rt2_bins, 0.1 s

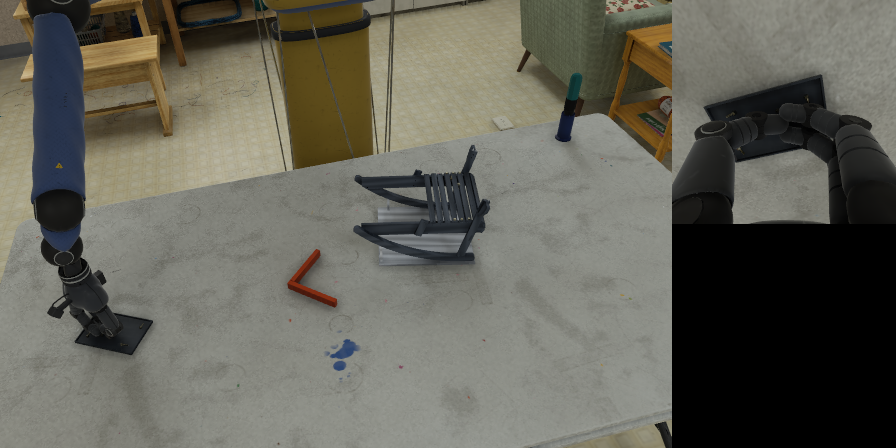R 806 -711 10, 1 -1 -100, -73 -69 0, 0, tips 0 -6 157, 15 4 158, -15 5 159. Base. Camera 1745 -294 1038, -74 11 -66, 21 98 -7

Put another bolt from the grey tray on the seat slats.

0 128 128 128 128 128 128 255 128 128 128 128 128 128 128 128 128 128 128 128
